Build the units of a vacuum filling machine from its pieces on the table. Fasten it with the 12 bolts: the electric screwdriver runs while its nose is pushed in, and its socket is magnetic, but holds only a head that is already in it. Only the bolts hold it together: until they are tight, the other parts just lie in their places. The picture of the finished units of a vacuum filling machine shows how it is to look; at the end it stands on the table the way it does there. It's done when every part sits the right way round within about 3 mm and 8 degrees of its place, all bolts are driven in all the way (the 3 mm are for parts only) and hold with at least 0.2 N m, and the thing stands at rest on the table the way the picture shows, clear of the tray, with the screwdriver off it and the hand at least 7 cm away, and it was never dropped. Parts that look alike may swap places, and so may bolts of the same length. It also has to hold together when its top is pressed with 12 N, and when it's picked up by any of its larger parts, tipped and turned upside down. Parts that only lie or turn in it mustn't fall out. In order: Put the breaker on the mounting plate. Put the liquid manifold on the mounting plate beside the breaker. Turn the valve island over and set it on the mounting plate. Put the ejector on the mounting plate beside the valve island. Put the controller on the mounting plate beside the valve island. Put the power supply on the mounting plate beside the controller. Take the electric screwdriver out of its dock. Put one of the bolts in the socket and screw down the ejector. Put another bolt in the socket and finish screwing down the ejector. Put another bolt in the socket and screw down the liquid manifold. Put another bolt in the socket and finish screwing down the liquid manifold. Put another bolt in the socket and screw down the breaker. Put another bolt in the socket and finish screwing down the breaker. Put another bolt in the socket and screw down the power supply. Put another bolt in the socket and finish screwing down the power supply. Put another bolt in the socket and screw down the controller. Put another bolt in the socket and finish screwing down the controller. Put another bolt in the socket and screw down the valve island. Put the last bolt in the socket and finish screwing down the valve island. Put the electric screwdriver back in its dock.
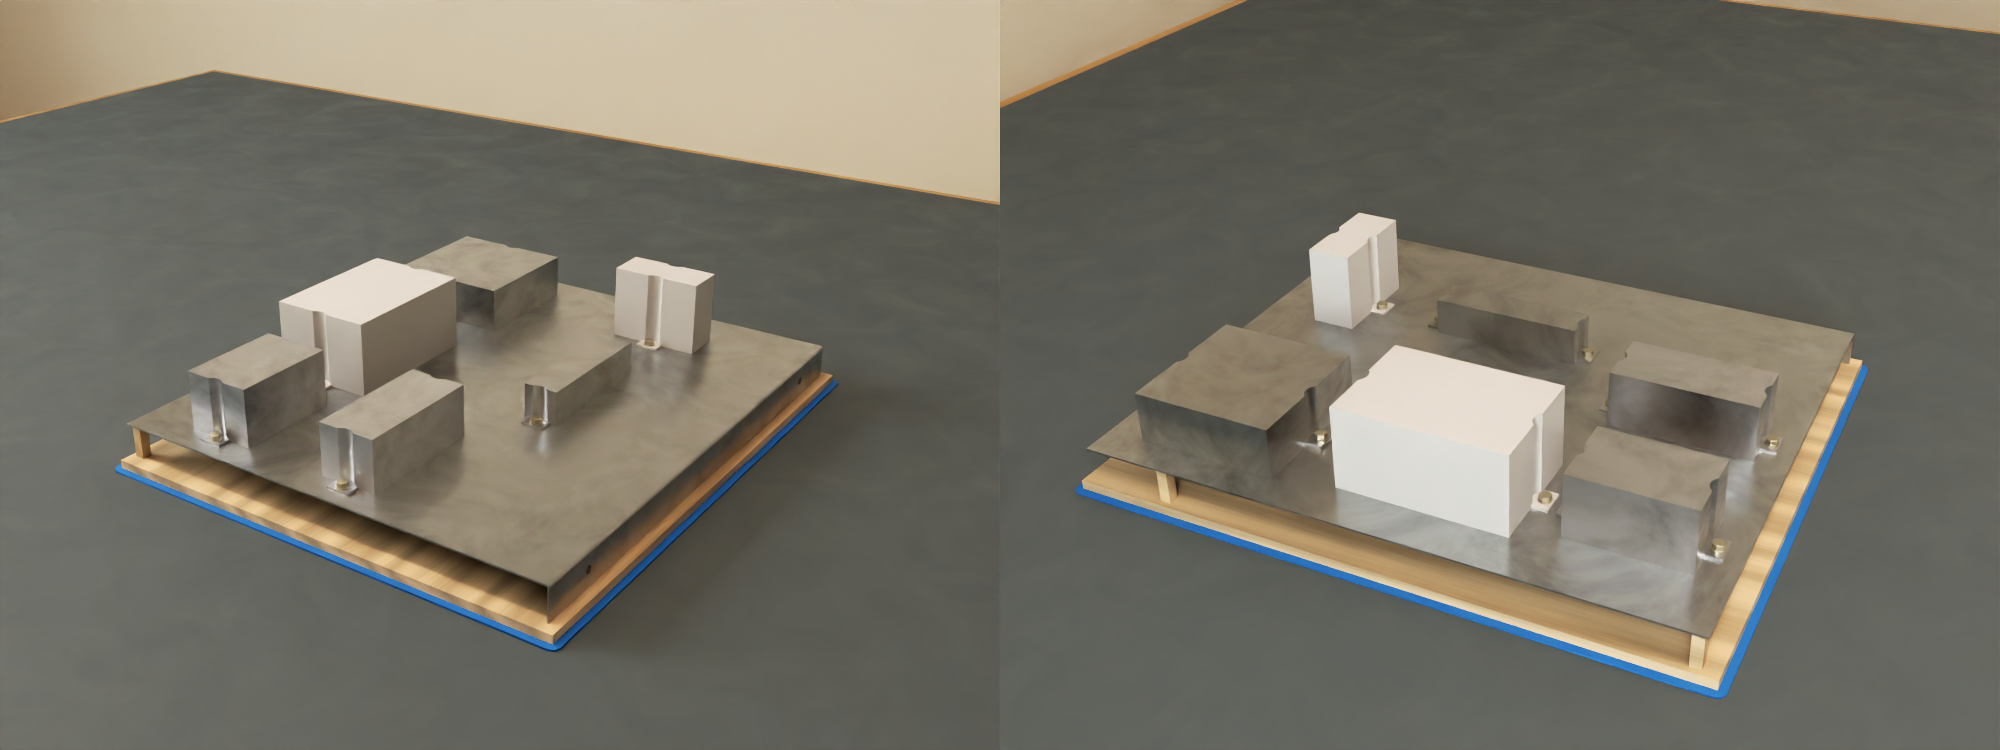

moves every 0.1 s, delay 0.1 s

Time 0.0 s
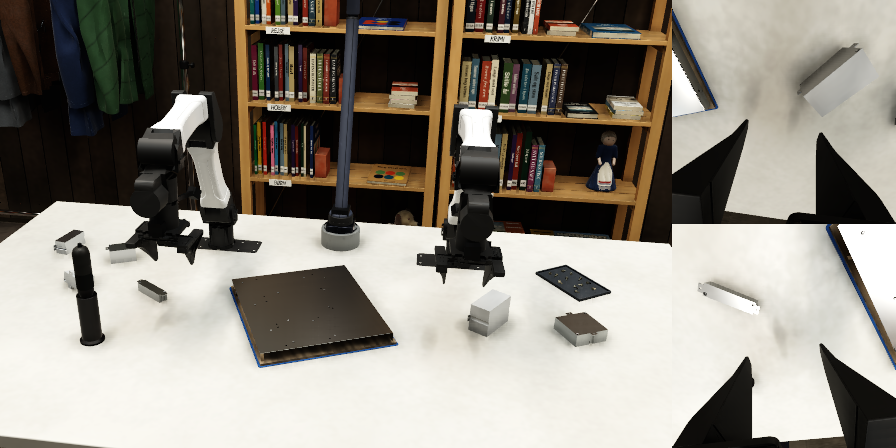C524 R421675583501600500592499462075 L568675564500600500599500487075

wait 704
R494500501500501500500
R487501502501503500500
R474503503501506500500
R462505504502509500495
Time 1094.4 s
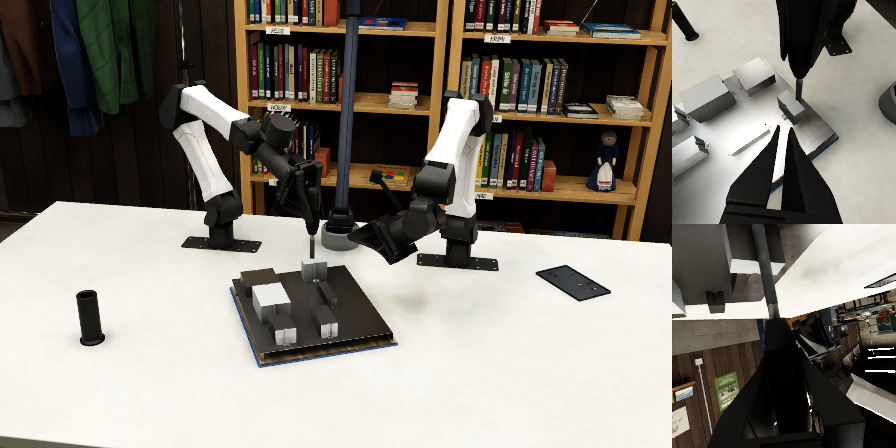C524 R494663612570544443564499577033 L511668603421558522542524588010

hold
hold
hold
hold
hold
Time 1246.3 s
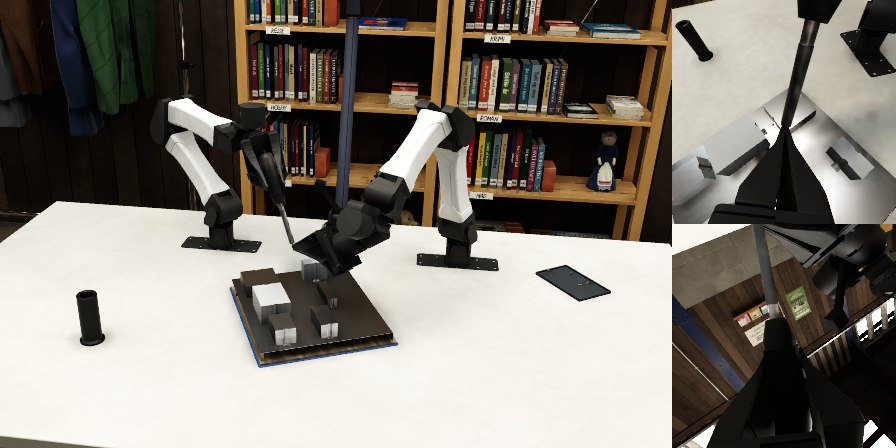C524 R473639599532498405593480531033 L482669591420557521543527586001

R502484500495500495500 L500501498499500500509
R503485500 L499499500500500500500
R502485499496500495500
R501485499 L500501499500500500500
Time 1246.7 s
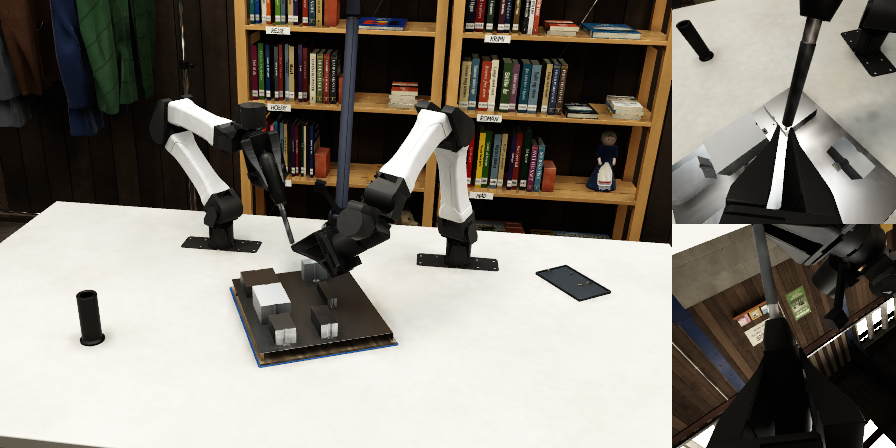C524 R473639599532498405593480531033 L481669591420556521543528586010

R501483500 L501502499
R500484497497499499500 L503502499
R501488490500498504500 L506503497
R502493483503497509500 L510502496501500500500
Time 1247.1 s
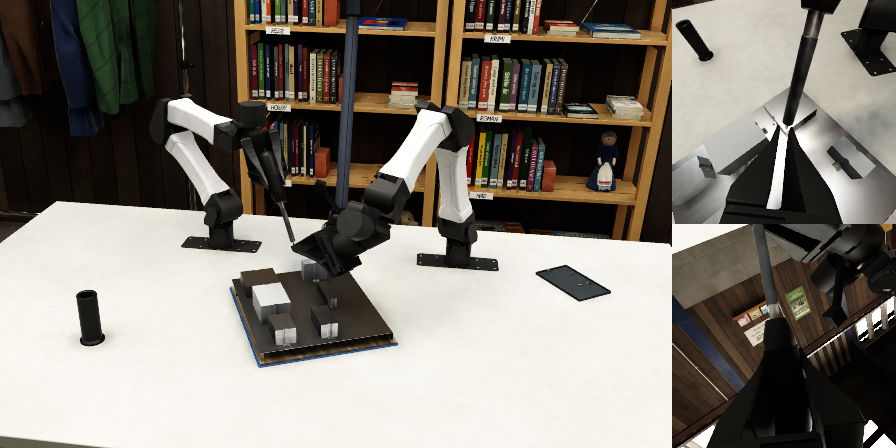C524 R473638599532499405593482532033 L482670590420556521543528586010

R502498477506496511500 L513498495
R500502474508495512500 L514496495
R498506474509495511500 L511495496
R495508474510495510500 L508496497
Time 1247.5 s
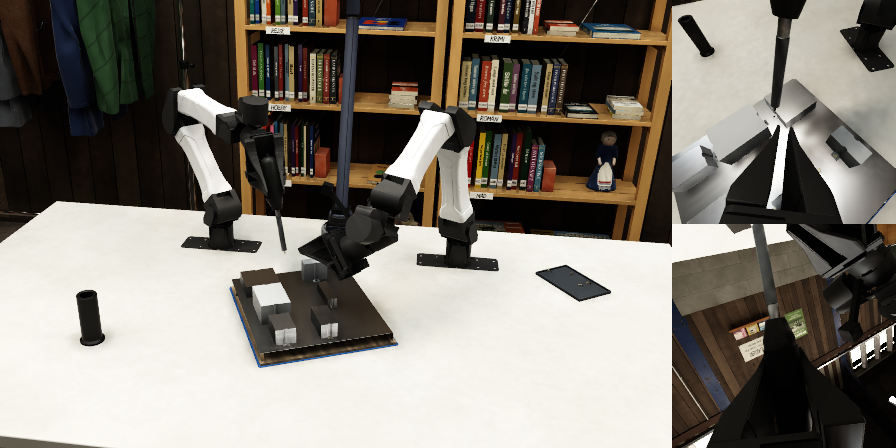C524 R473642591536518408593495535033 L487669589420556522543527586010

R493510474512494508500
R492512476510494506500
R493515481506496503500
R496516487502498501500
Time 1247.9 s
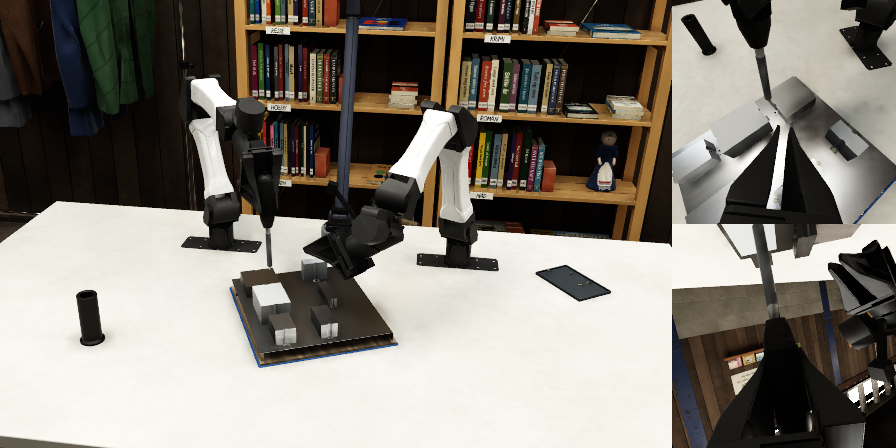C524 R469650584538539417591500542033 L488669588420556522543527586010

R500515492
R502512494
R503508495
R504503496495499497500
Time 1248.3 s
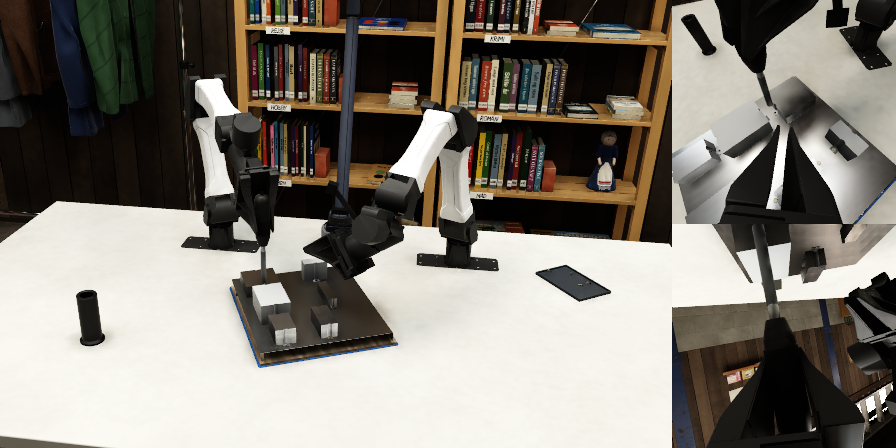C524 R468659583538544419591499542033 L488669588420556522543527586010

R503498495
R503494495
hold
hold
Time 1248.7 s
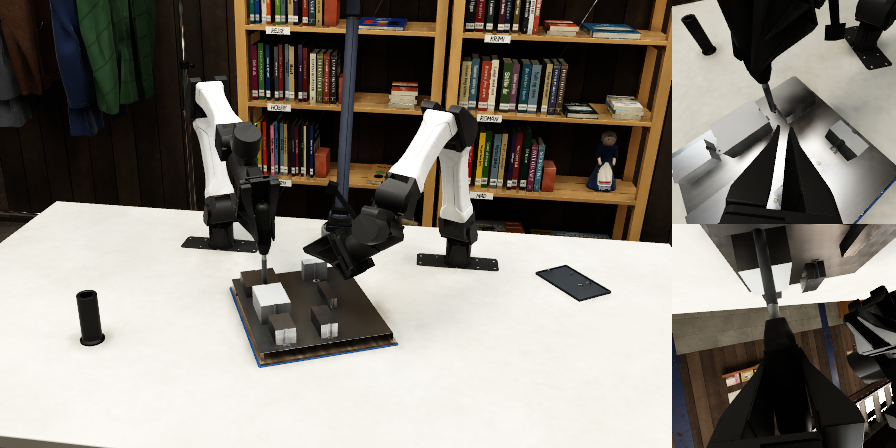C524 R468663583539544419590499543033 L488669588420556522543527586010

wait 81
L500499501
hold
hold
hold
hold
hold
hold
hold
hold
hold
hold
hold
hold
hold
hold
hold
hold
hold
hold
hold
hold
hold
hold
hold
hold
hold
hold
hold
hold
hold
hold
hold
hold
hold
hold
hold
hold
hold
hold
hold
hold
hold
hold
hold
hold
hold
hold
L501499500
R501490496 L505501495499498499500
R500492498 L510503489499496498500
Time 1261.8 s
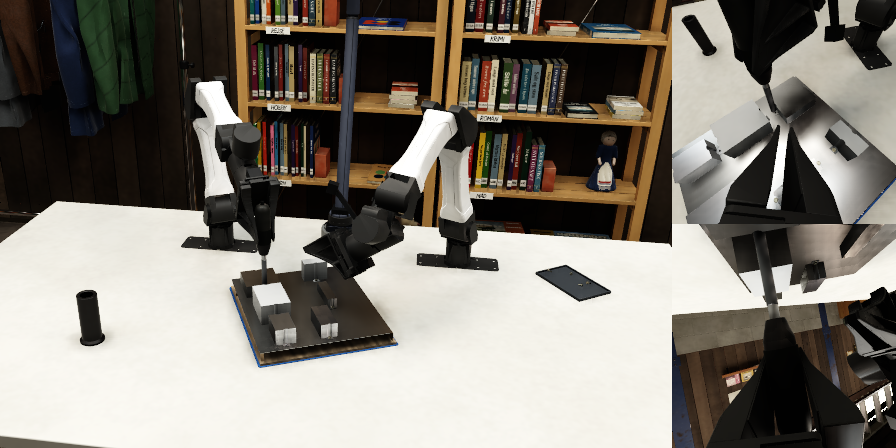C524 R468663583539544419590499543032 L489669587420557521542527587010

R500493499 L519507478498493497500
R502493498 L528509469498489495500
R502494497 L536509464497487494500
R502494496 L542509463497486493500
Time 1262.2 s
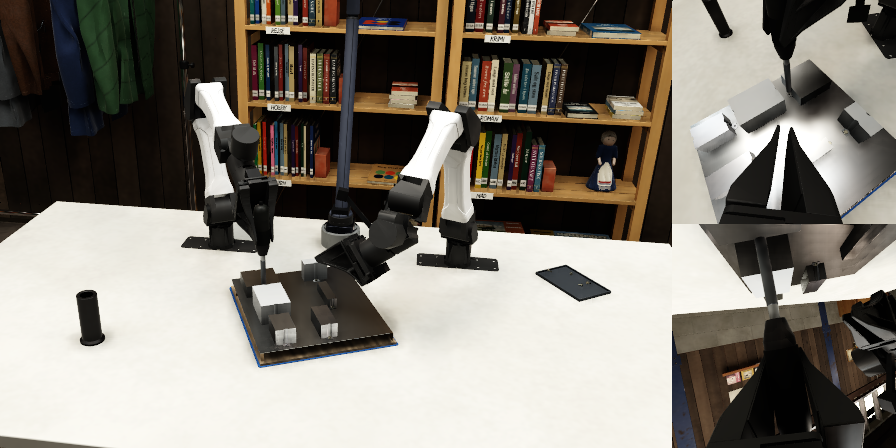C524 R468664584539543418590499543032 L498672577422562510532527591010

R502494496 L545509464497486493500
R502494496 L547509466498485492500
R502495496 L548509470498485492500
R502495496496500499500 L550509473499485492500
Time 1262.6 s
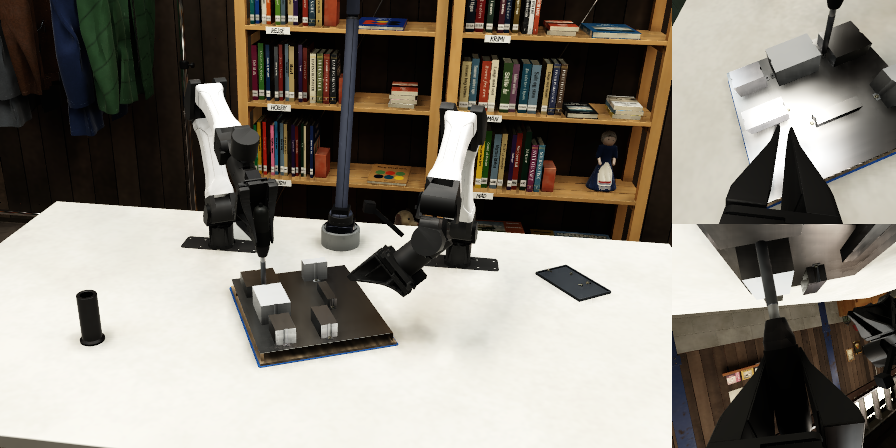C524 R468665584539542418590499543032 L515675565428569493517528594010

R502495496 L551510476499486492500
R501495496497500499500 L552511478499486492500
R501496497498500499500 L554512480499486492500
R500498498500500500500 L555511483500486492500
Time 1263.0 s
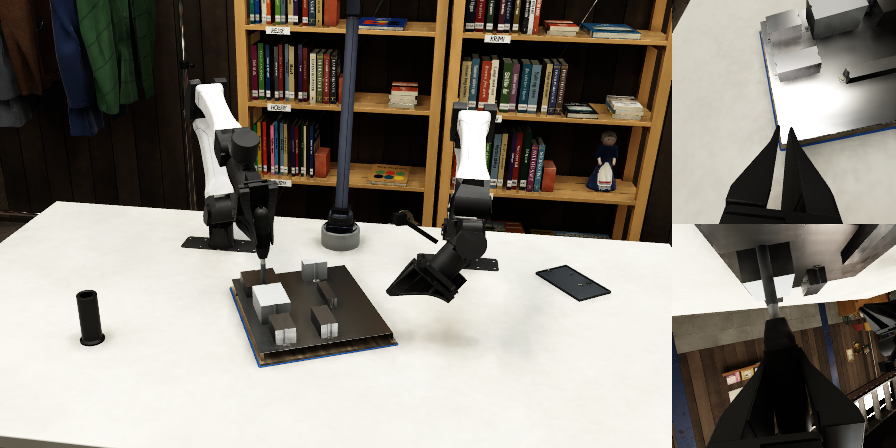C524 R468666584539543418590499543032 L535679556438576479502528596010

R500500498502500501500 L557510487501486492500
R500502500503500501500 L557509492501486492500
R500503501 L558508495502486492500
L557506497502487492500
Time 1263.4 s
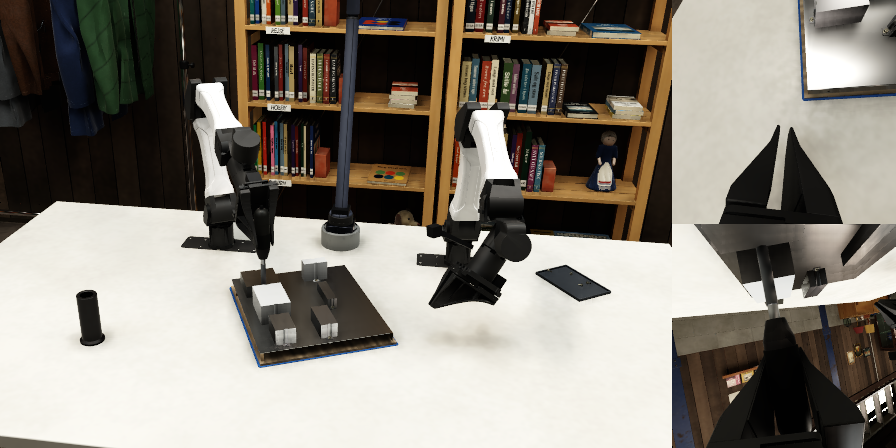C524 R468666584539544419590499543032 L556682552451582470487527595010

L556507500502487493500
L556507503503486493500
L556508506504486493500
L555508510504487493500
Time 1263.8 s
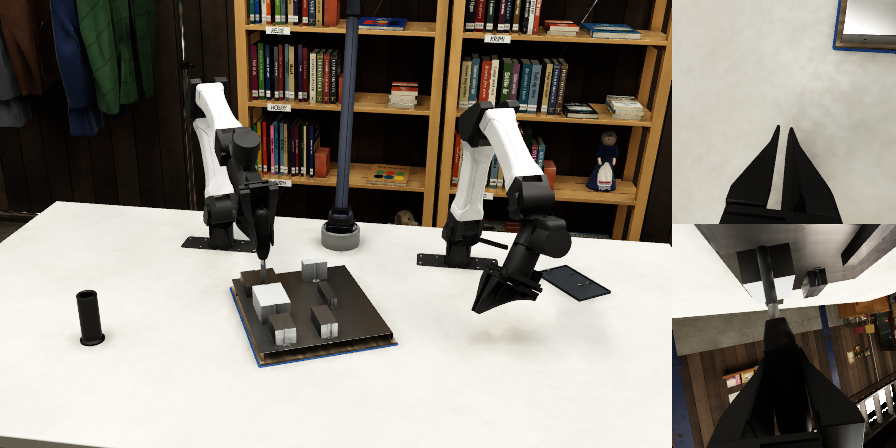C524 R468666584539544419590499543032 L577685553465587466473526593010

L555507514504487493500
L556506518505486493500
L553505522505486493500
L552505526506487493500
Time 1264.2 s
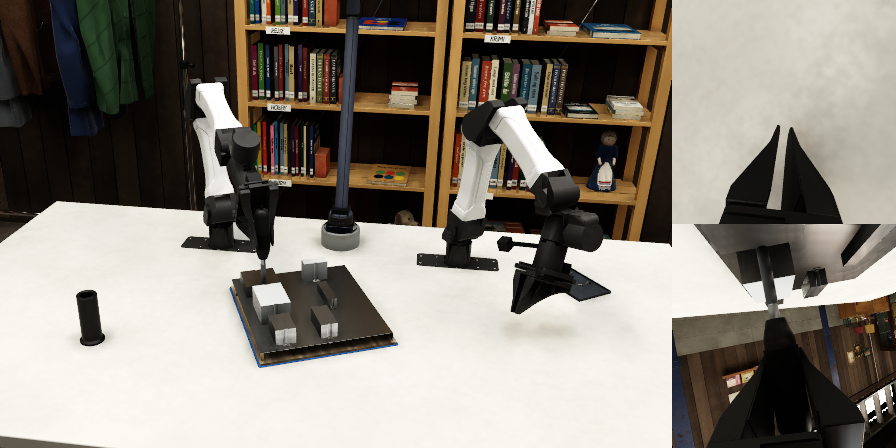C524 R468666584539544419590499543032 L598687559479592466459523588010

L549505529506487494500
L548505531507487495500
L546505534507487495500
L544505537507487495500
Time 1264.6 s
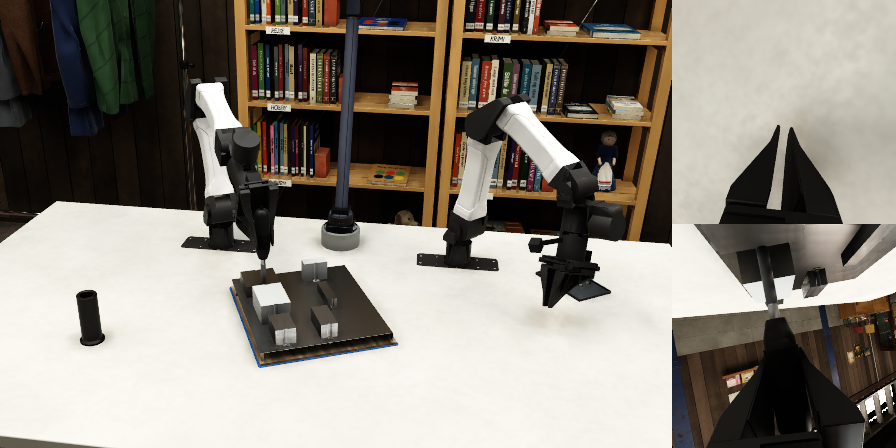C524 R468666584539544419590499543032 L616689571491595471446520582010

L541505541507486495500
L539504543508486496500
L536504545509487497500
L534504547509487497500
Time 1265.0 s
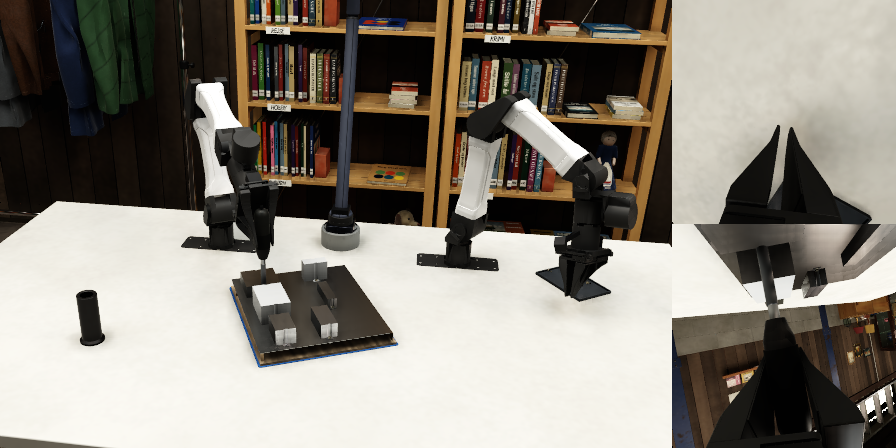C524 R468666584539544419590499543032 L631691586501598481433515573010

L530505550509487498500
L527504553509486498500
L522503554509487499500
L518502556509487499500
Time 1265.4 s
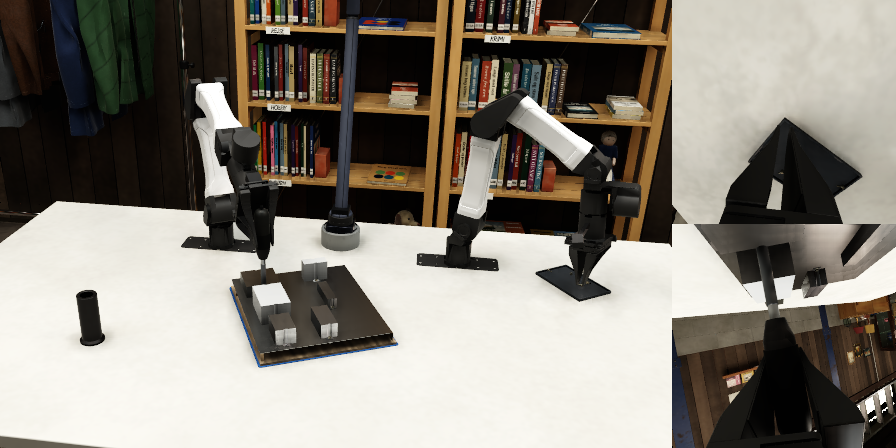C524 R468666584539544419590499543032 L641692606506600493421509561010

L513502556509487500500
L510503557509486501500
L506504553509487502500
L503506548508488502500
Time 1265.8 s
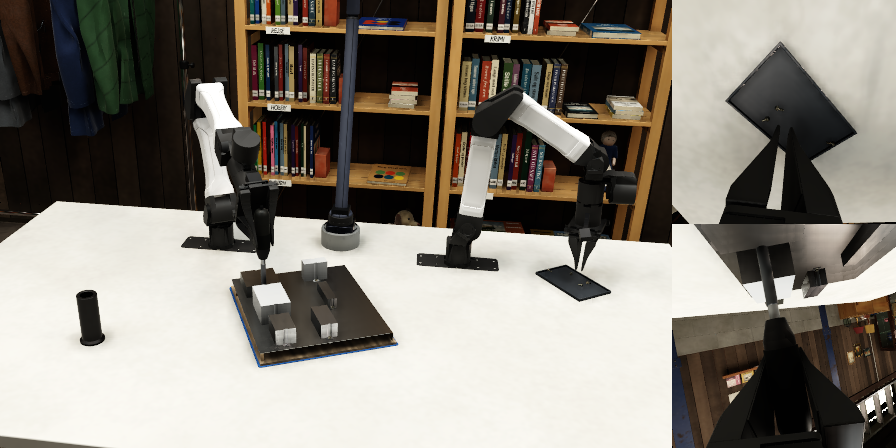C524 R468666584539544419590499543032 L645693626506600505412502547010

L501510533505492501500
L500514517
L500512506501499500500
L500507502
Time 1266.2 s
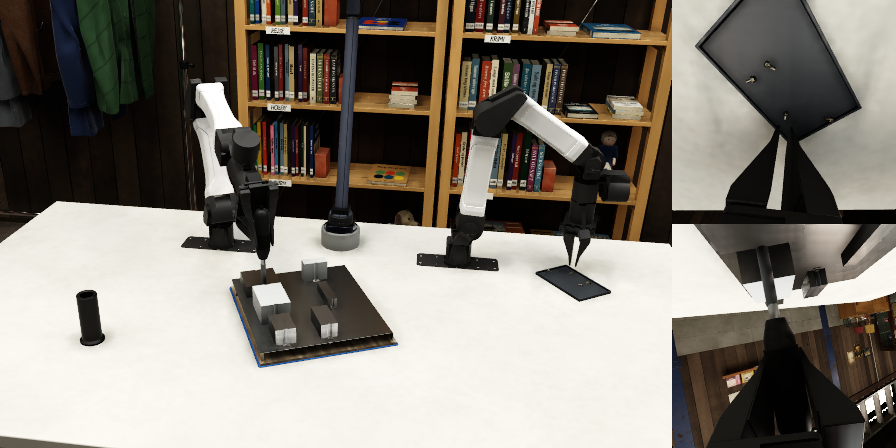C524 R468666584539544419590499543032 L645698635504599510409500541010

hold
L500502500
hold
hold
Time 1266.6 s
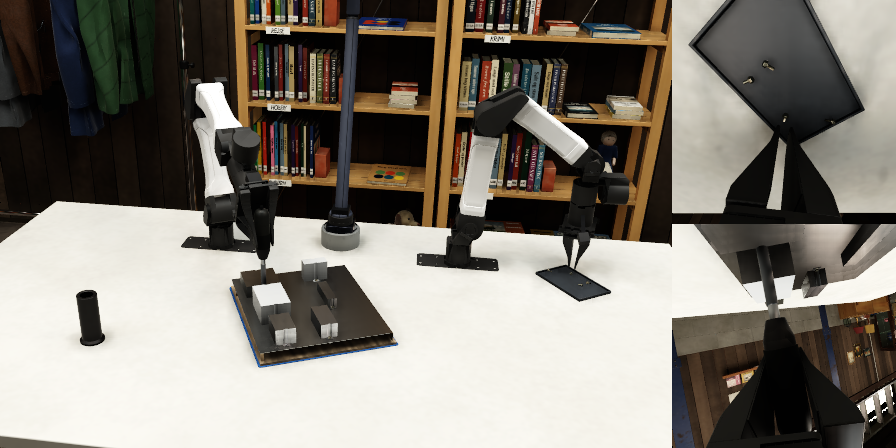C524 R468666584539544419590499543032 L645698635504599510409500541010

L500500500
hold
hold
hold
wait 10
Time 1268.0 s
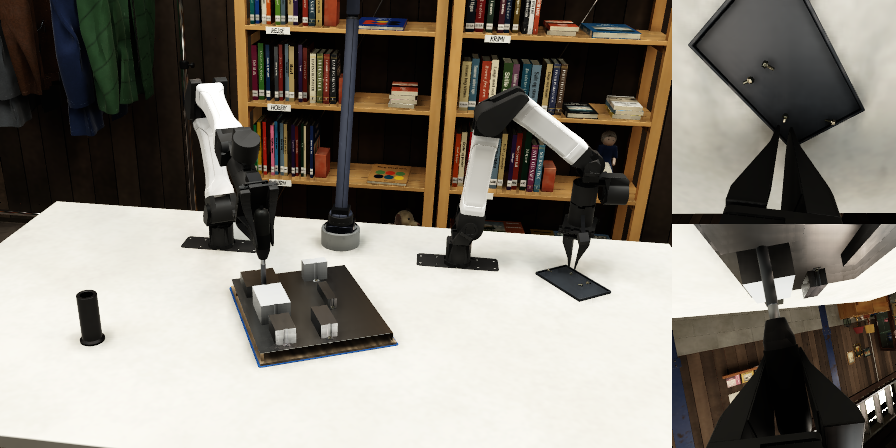C524 R468666584539544419590499543032 L645698635504599510409500541010

hold
hold
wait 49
L500501500500500499500
L501502500499501497500
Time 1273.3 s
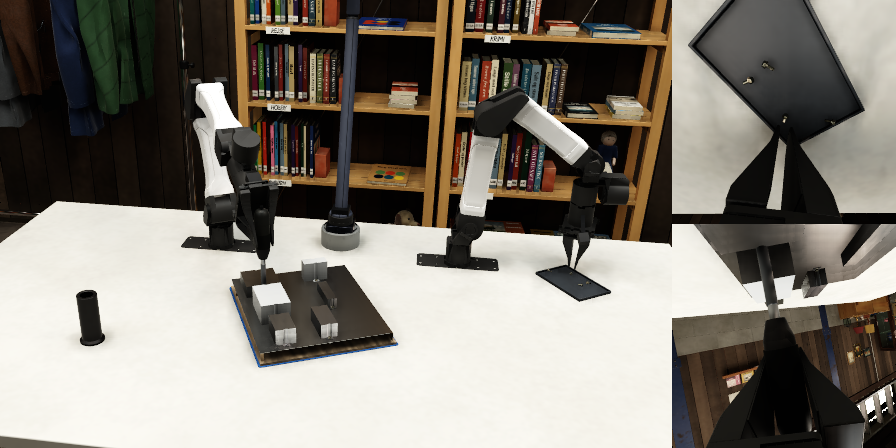C524 R468666584539544419590499543032 L645698635504599510409500541010

L501504501498501494500
L501505500498501495500
L501506500499501496500
L501506500
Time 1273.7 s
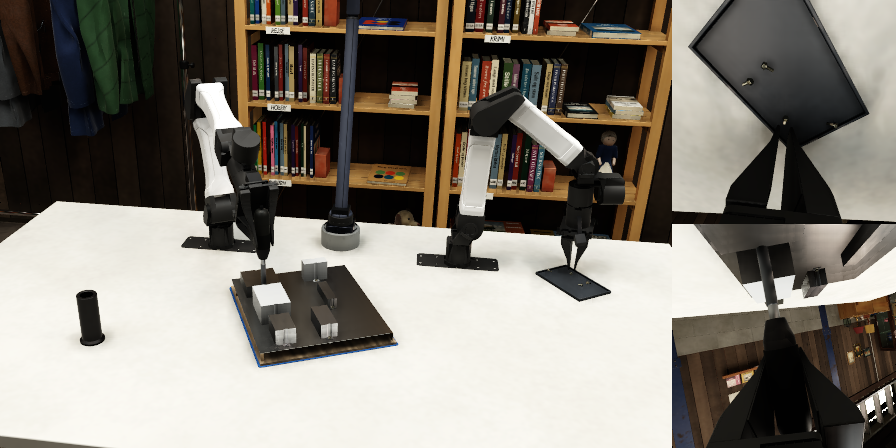C524 R468666584539544419590499543032 L645700635510599508409505542010

L499505500
L499504500
L499504501
hold
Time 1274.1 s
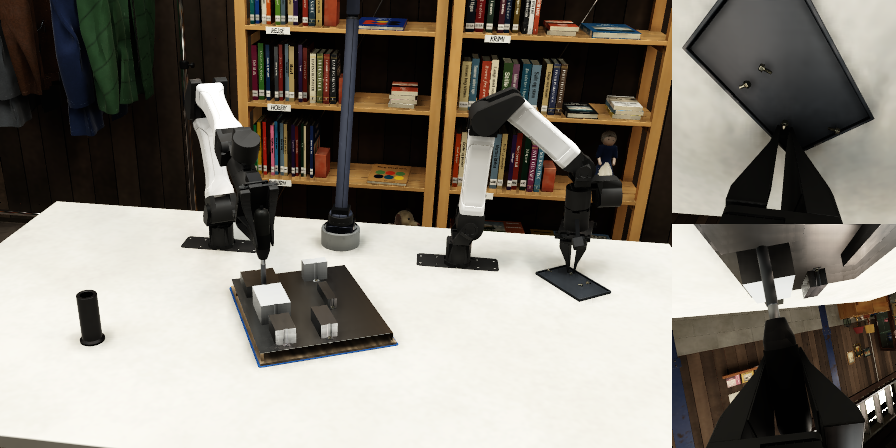C524 R468666584539544419590499543032 L645702635511599508410507542010

L500502500500500501500
hold
hold
hold
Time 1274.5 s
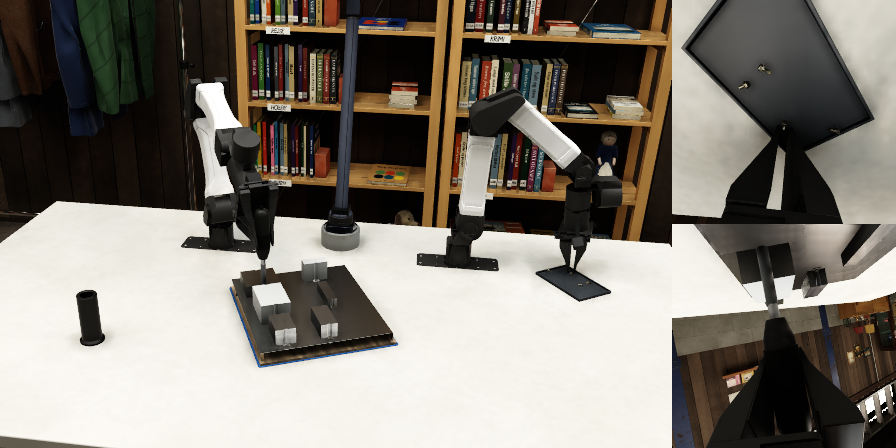C524 R468666584539544419590499543032 L645702635510599508410506542010

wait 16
R499503502502500501500
R498506503503500501500 L500500499500500499500
R496512507505500502500
R494520512508500504500
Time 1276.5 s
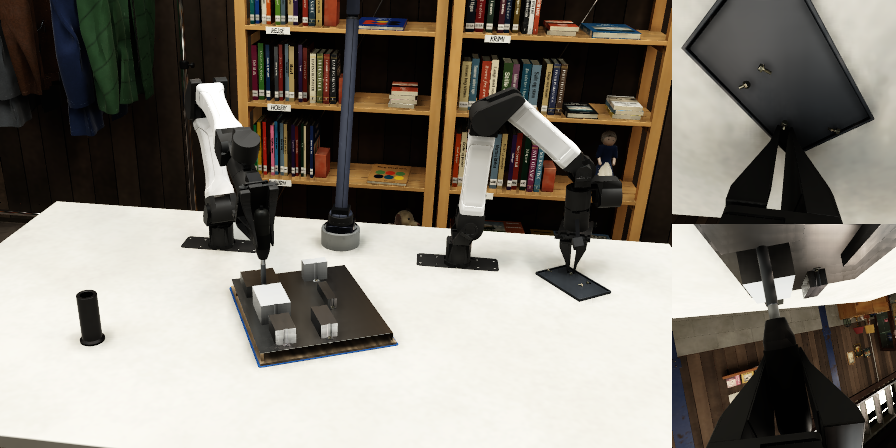C524 R467666584539545419590499543032 L645702635511599508410507542010

R493527515511500505500 L500500500500499500490
R492531517513500505500
R492532518514500506500
R492531519
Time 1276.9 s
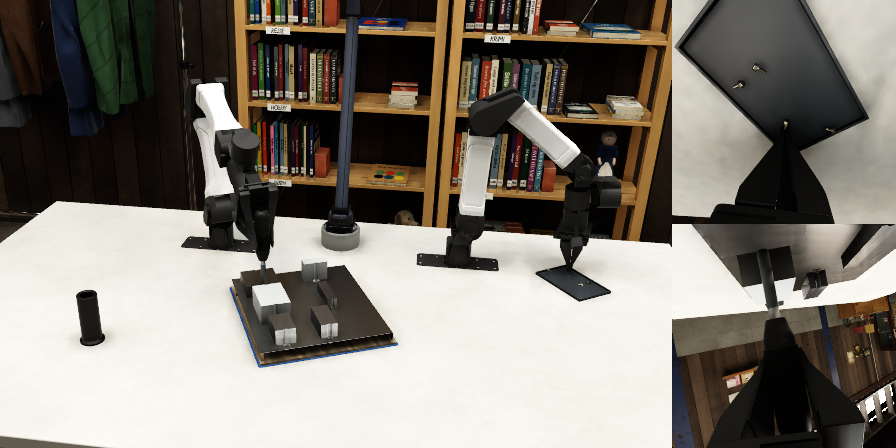C524 R467667584539545420590499543032 L644702635510599509409505542001

R492531519 L504499499
R491531519 L504497499
L503495498
L502492499
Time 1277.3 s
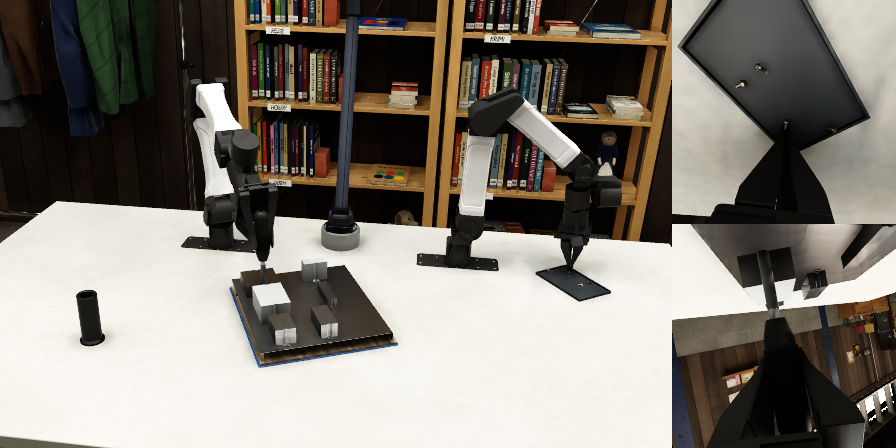C524 R467668584539545420590499543032 L645701635511599508409506542001

L501491499
L501492499
hold
R491530519 L500498499
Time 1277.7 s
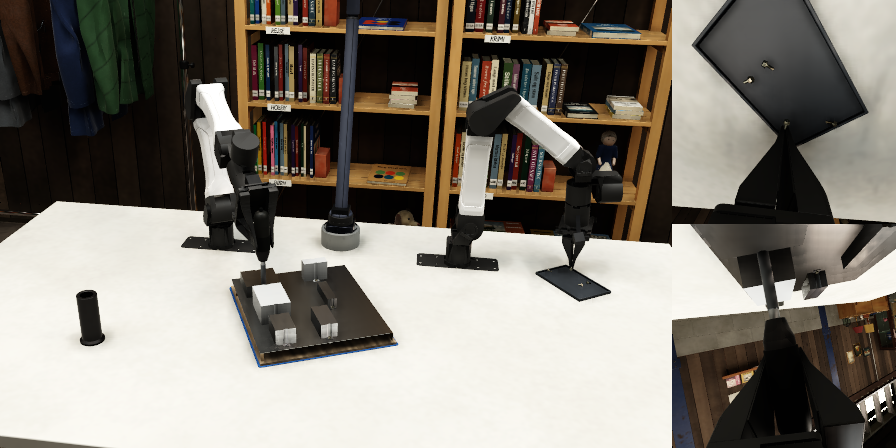C524 R467668584539545420590499543032 L645698635511599508409507542001

hold
hold
hold
hold
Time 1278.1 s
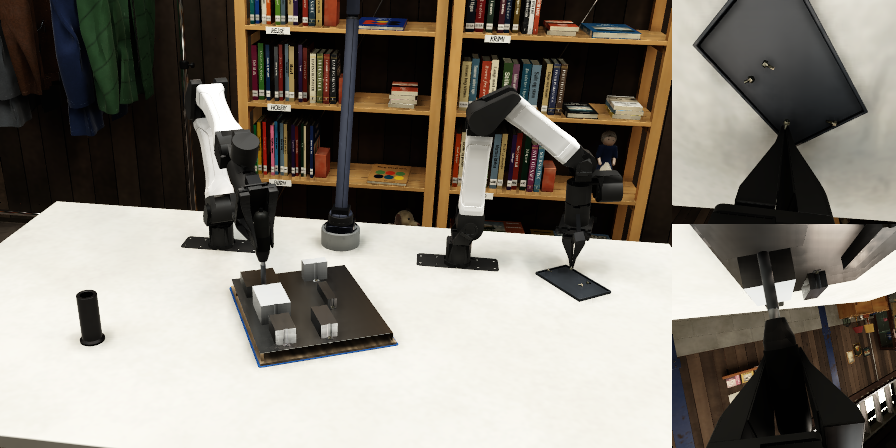C524 R467668584539545420590499543032 L645698635511599508409507542001

R492530519
hold
hold
hold
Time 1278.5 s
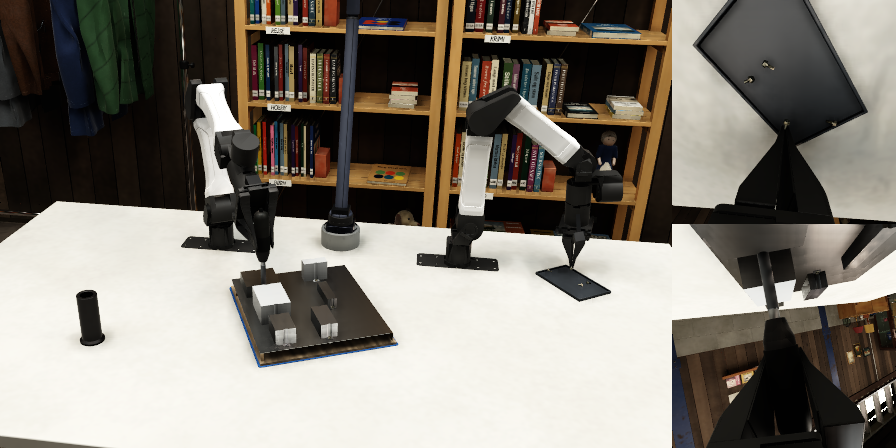C524 R468668584539545420590499543032 L645698635511599508409507542001

hold
hold
hold
R491530518
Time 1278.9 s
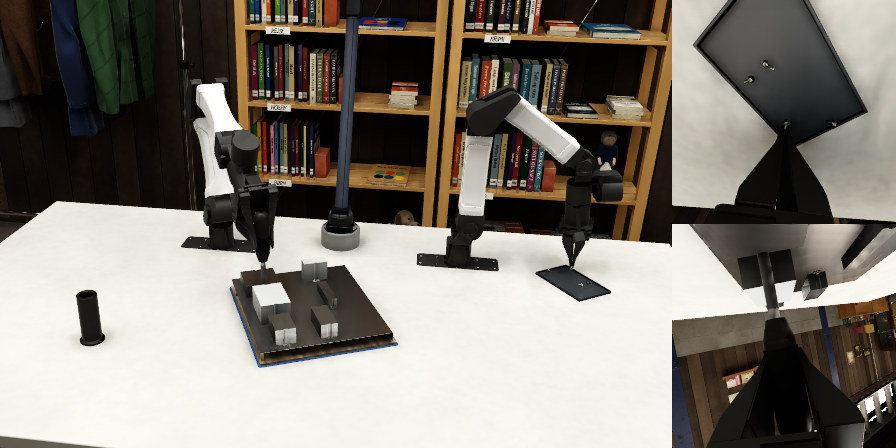C524 R468668584539545420590499543032 L645698635511599508409507542001

R491531518
R492530519
hold
hold
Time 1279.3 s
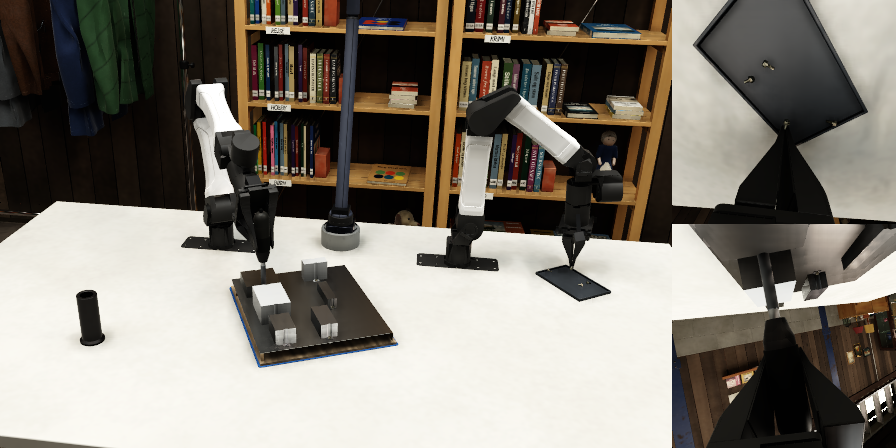C524 R468668584539545420590499543032 L645698635511599508409507542001

hold
hold
hold
R491530519
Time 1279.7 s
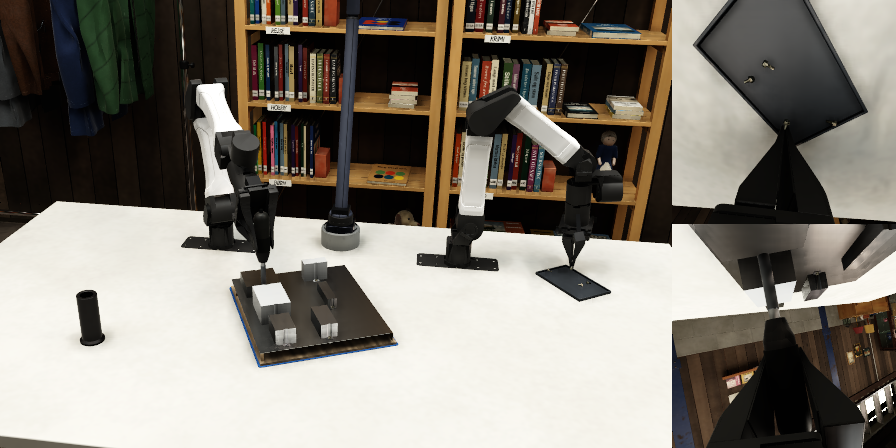C524 R468668584539545420590499543032 L645698635511599508409507542001

hold
hold
hold
hold
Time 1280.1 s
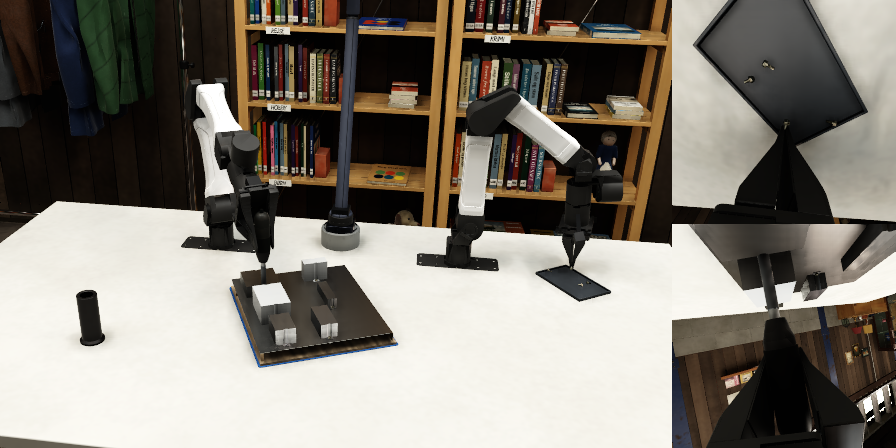C524 R468669584539545420590499544032 L645698635511599508409507542001

R490530518
hold
hold
hold
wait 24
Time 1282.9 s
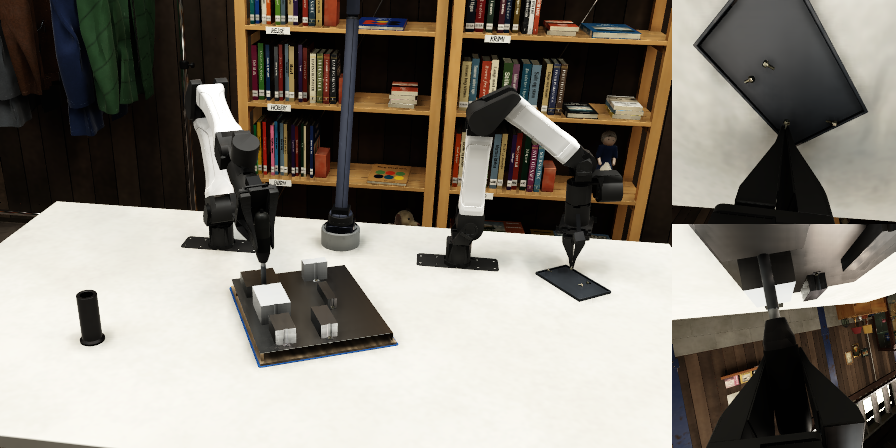C524 R468669584539545420590499543032 L645698635511599508409507542001

hold
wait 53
R493523516511501504500 L499496500
R497511510507501502500 L499491500
R499500504503502500500 L499485493499503501500
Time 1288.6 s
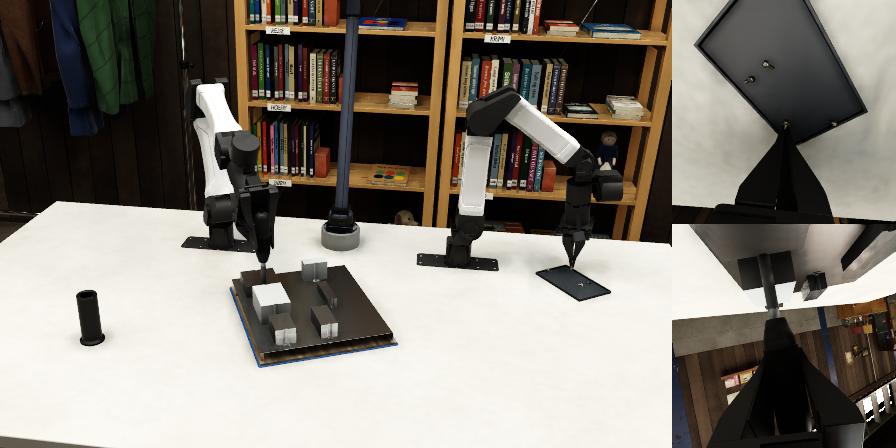C524 R468668584540545420590499544032 L645697635511599508409507541001

R502489497498501499500 L499480481498507501500
R503485494495501498500 L498480468496512502500
R502484494 L497487456494516502500
R502482495 L494493448493518503500
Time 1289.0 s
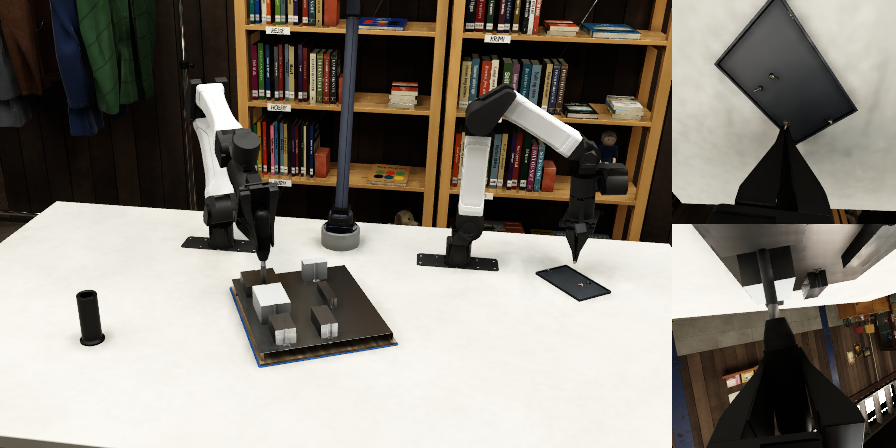C524 R468666584539544419590499543032 L645691627510599504414507551001

R502481495 L489495445493519503500
R502481494 L484494445493519504500
R502482493 L479494446494519504500
R502479492 L474494447494519505500
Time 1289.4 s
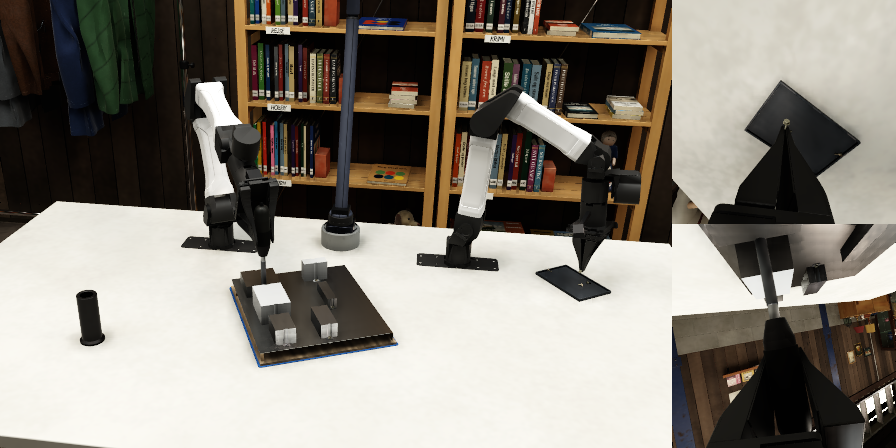C524 R468663584539544419591499542032 L641689606506600493428509569001

R502473492 L471495450494519505500
R503463492494499497500 L469495451494519505500
R504455493491496495500 L467494453495519505500
R506452496487494493500 L463495454495518506500
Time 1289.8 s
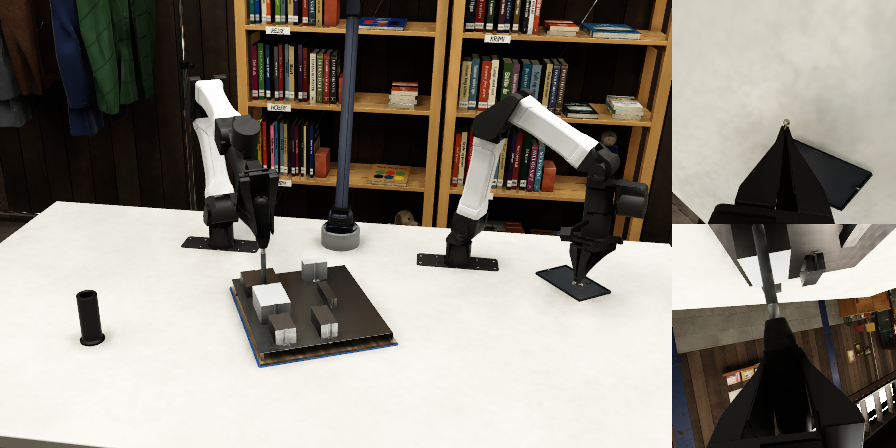C524 R468656583539543419590498543032 L631687587497599484447512584001

R508454499484491491500 L459496457495518506500
R509457501482490490500 L456497461496518506500
R509458503481489490500 L454497465496518506500
R508461506480488491500 L452496468496517507500
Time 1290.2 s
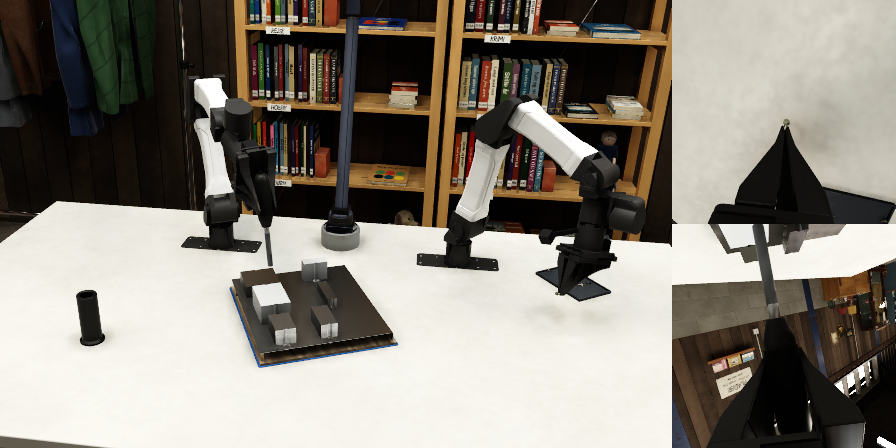C524 R470643584552527419585496553032 L616685571486597480466514593001

R507465509480487492500 L450495471497517507500
R506469512481487494500 L448495474497517507500
R506474516481486495500 L447495477497518506500
R506480519481486496500 L446495480498517506500
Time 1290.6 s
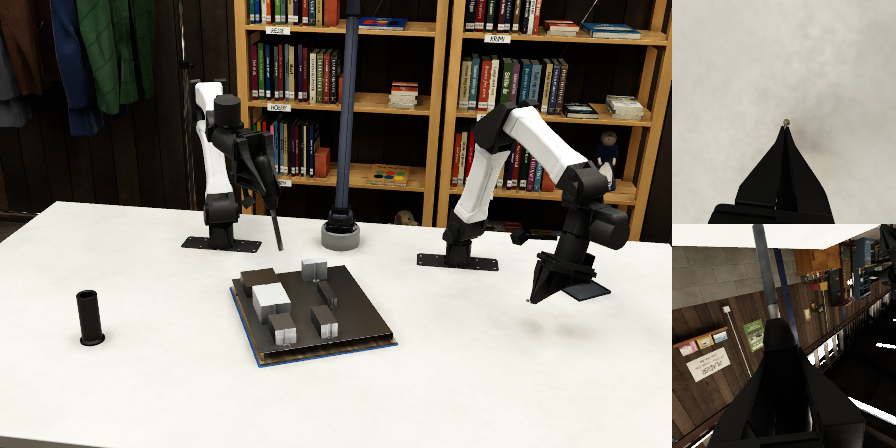C524 R472635588566508425575500566032 L598684560473594480486517598001

R506486522482486497500 L445495484498517507500
R505492520484487499500 L444495488499517507500
R505497514486490500500 L443495491499517507500
R504500507489493500500 L442495494499516507500
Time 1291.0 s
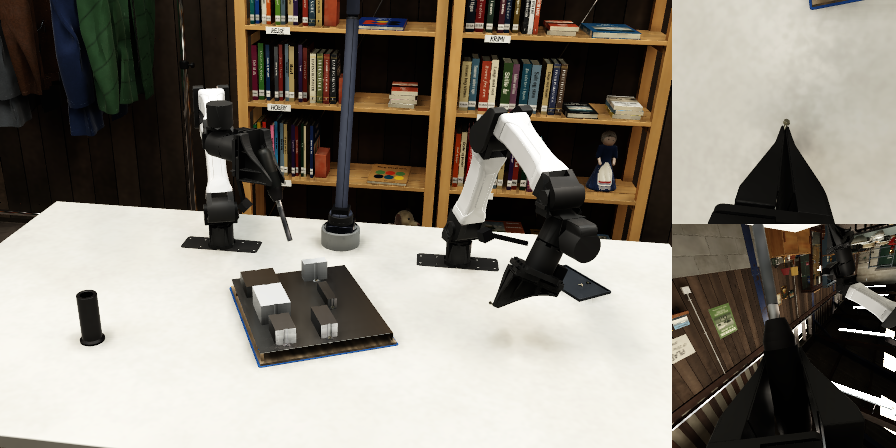C524 R474635596578496437563509577032 L577682554462591485507519598001

R504498502 L442495496499516507500
R503494499 L443495499500516506500
R501491498494500499500 L443495501500516506500
L442495506501516507500
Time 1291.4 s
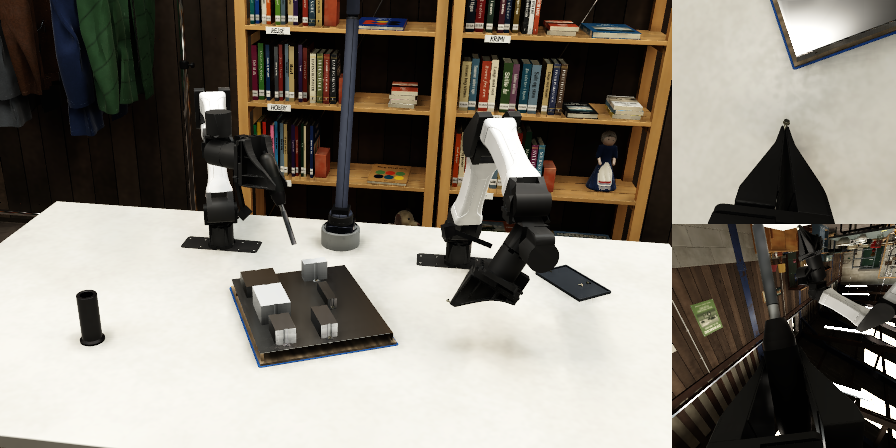C524 R476638597581494441559511580032 L556680552452587493525522594001

R500489499 L441495510501516507500
L441495513501516507500
L443495516501515506500
L445495519502515506500
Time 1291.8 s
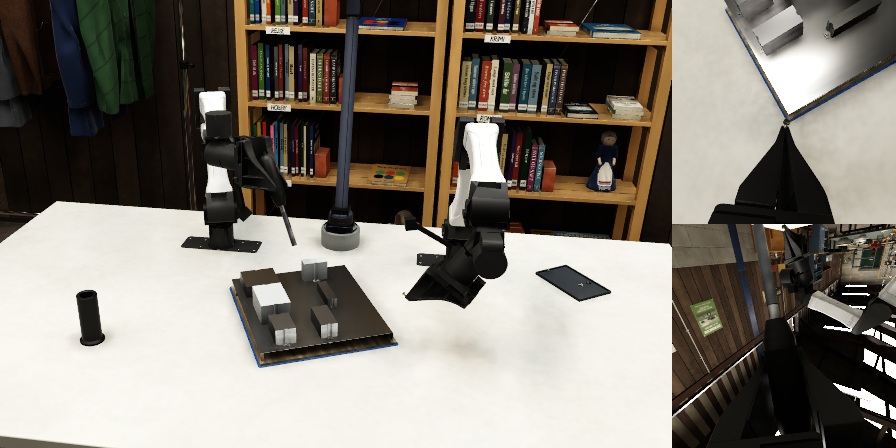C524 R476638597581494441559511580032 L534678555444583504542524588001

L447495522502515506500
L448495524503515507500
L450494526503515506500
L451494529503515506500
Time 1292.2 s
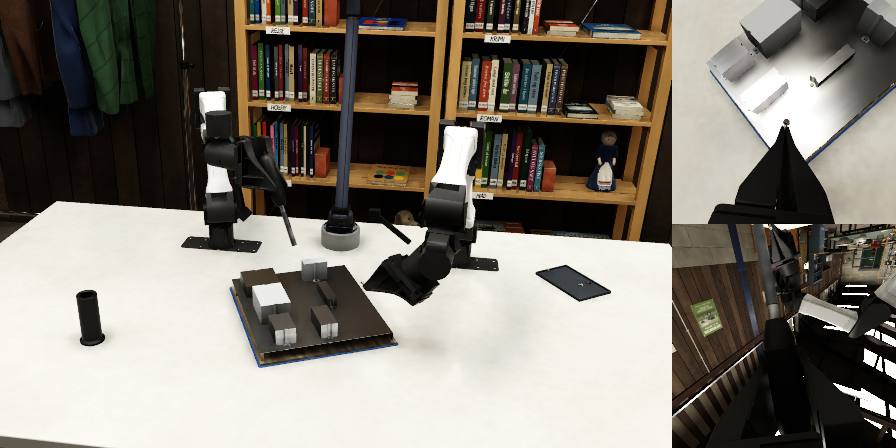C524 R476638597581494441559511580032 L514676563439577518556526579001

L453494532502515506500
L455495534503515506500
L457496535503515505500
L462497533503513505500
